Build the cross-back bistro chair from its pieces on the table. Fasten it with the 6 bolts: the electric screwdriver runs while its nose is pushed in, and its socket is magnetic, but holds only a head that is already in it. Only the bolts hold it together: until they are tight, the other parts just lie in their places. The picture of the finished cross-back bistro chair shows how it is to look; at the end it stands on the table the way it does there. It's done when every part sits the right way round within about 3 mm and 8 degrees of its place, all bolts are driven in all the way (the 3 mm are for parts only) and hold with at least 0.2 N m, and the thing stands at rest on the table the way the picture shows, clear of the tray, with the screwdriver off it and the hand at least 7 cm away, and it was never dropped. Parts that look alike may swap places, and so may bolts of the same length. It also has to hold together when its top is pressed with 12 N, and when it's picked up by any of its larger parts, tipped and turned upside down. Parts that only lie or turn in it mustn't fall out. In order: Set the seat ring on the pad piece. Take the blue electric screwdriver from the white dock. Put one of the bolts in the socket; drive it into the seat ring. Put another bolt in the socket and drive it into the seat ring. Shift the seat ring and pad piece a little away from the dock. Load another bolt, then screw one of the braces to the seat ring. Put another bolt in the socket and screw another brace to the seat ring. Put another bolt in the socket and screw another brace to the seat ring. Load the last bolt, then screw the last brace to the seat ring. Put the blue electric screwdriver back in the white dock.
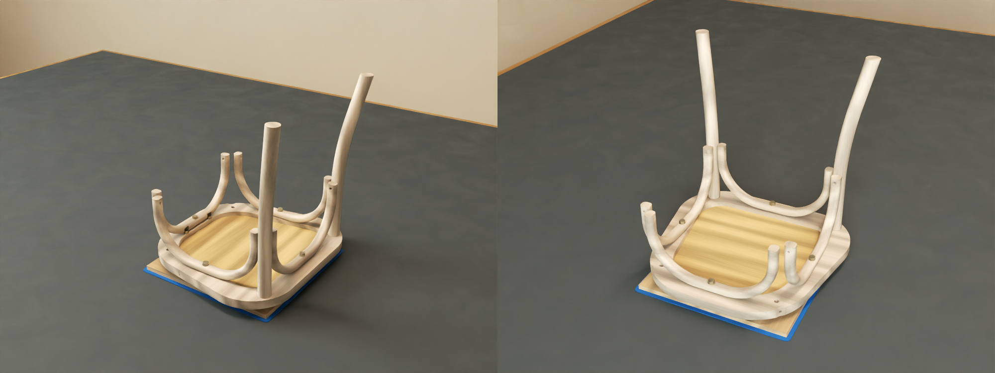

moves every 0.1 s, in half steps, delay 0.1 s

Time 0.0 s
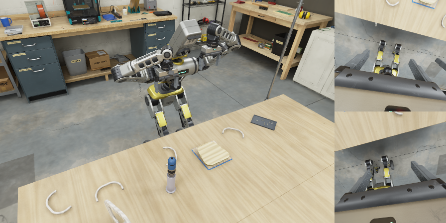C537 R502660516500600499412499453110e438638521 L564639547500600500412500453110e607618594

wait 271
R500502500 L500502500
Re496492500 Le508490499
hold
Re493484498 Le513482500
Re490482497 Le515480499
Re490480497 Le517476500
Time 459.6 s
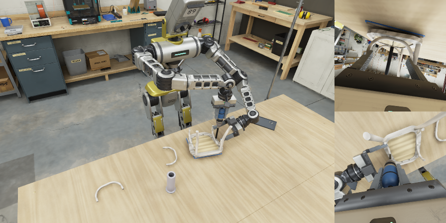C537 R573677477500600500401500487035e501622475 L573706476412544481521500402092e615659555

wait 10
R501502497
hold
R503500501
R501498502
R498498501
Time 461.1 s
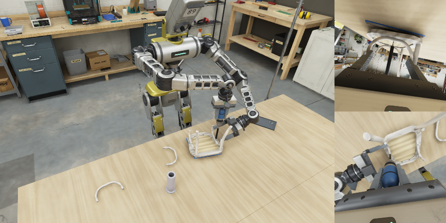C537 R573678476500600500401500487035e501622475 L573706476412544481521500402092e615659555

hold
R503498497
hold
R501500502
R498500505
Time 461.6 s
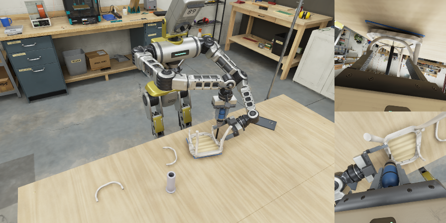C537 R574678476500600500401500487035e501622475 L573706476412544481521500402092e615659555

R497500499
hold
R501498497
R504498500
R501500502
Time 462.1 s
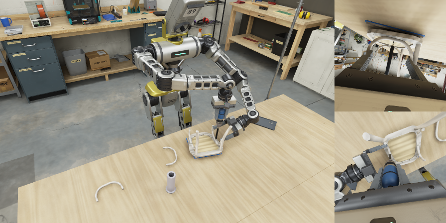C537 R573678476500600500401500487035e501622475 L573706476412544481521500402092e615659555

R497500503
R498502501
R501502497
hold
hold
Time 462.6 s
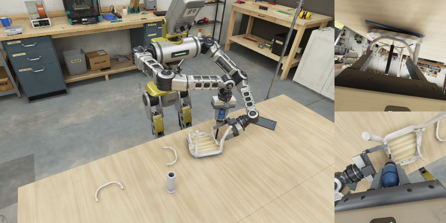C537 R573679476500600500401500487035e501622475 L573706476412544481521500402092e615659555

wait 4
R500500500
R500502500
R500504500
R499506498
R499506498
R499508498
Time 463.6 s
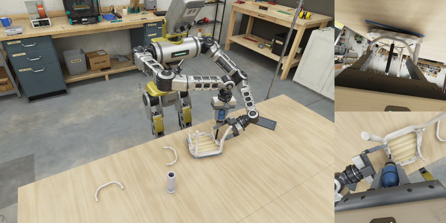C537 R573680477500600500401500486035e501623475 L573706476412544481521500402092e615659555

R500512500
R500514500
R502514499
R502516499
hold
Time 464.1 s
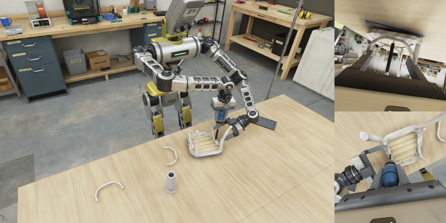C537 R573681476500600500401500487035e501624475 L573706476413544481522500402092e615659555

hold
hold
R499514498
hold
R500514500
